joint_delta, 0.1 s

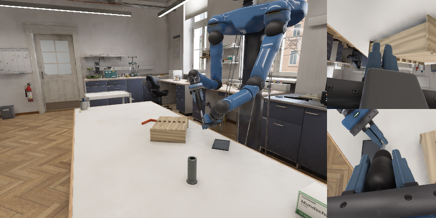R joints -3 -10 124 34 -83 153, 449 -72 262, 41 57 -71, 63 -74 -23, 36. L joints -5 23 56 44 -93 67, 499 21 116, -26 -67 -70, 91 -41 6, 7. Torso joints 786. Base. Camera 1428 722 501, -63 -74 -23, -76 65 -2

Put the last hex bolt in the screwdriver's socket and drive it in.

R500500501501500500492 L514503516498478502509
